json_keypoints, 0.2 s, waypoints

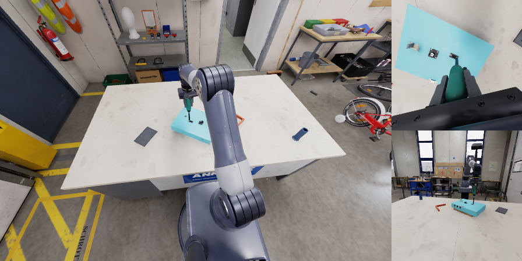R 638 128 223, -1 0 -100, -17 99 0, 31. Base. Head -6 54. Camera 15 146 801, 58 -6 -81, -10 -99 0
{"arm": {"points": [639.4, 127.3, 343.2, 642.4, 102.3, 223.1, 633.8, 152.7, 223.3]}, "base": [0.0, 0.0, 0.000], "head": [-0.103, 0.941]}

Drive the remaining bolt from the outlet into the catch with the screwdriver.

{"arm": {"points": [638.3, 128.9, 343.2, 638.6, 118.9, 223.2, 635.0, 139.6, 223.2]}, "base": [0.0, 0.1, 0.000]}
